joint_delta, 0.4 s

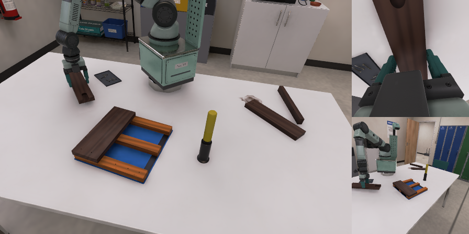R joints 31 54 20 110 -43 24 -65, 434 -145 57, 0 0 -100, 100 -5 0, 73. Camera 597 930 684, -45 -62 -65, -83 55 5

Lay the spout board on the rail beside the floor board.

R464419520556549522568488
